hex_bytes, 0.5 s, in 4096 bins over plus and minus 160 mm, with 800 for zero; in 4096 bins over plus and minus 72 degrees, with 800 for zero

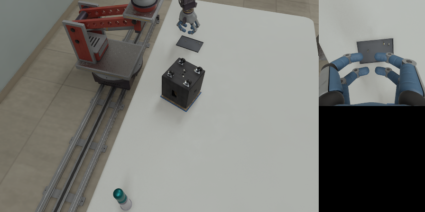R 169 898 1108, 12 98 15, 86 -2 -51, 23, tips 19 -26 131, 18 13 131, -18 14 131, -18 -14 131. Base. Camera 1001, 0 84 54, 100 0 0

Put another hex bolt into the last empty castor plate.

8A977DB9C7D882495FEBB8008837FF8007E57FF8007D87FF80081D7FF800800800
